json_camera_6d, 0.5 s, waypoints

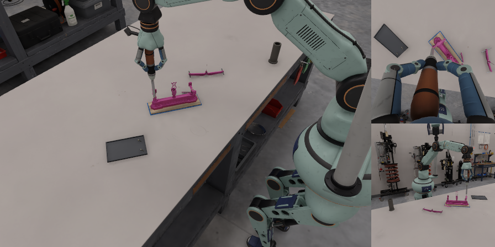R -121 -212 1024, -3 68 73, 81 -41 41, 22, tips 0 -26 145, 14 6 143, -14 7 143. Base. Camera 836, -1 -69 -73
{"arm": {"position": [-0.121, -0.212, 1.024], "rotation": [-0.580, -0.606, 0.544, 0.814, -0.410, 0.412], "gripper": 0.022, "thumb": [0.000, -0.026, 0.145], "index": [0.014, 0.006, 0.143], "middle": [-0.014, 0.007, 0.143]}, "base": [0.000, 0.000, 0.000]}

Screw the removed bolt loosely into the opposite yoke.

{"arm": {"position": [-0.120, -0.210, 1.026], "rotation": [-0.096, -0.728, 0.679, 0.995, -0.048, 0.088], "gripper": 0.007, "thumb": [0.000, 0.004, 0.128], "index": [-0.009, -0.013, 0.124], "middle": [0.007, -0.011, 0.126]}, "base": [0.000, 0.000, 0.000]}
